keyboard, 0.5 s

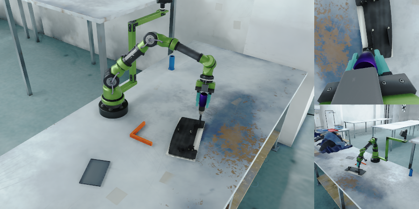R 256 845 1245, -9 95 -30, -97 -1 24, 42. Camera 1005, 2 56 83, 100 -3 0

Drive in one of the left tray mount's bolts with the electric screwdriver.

> x10
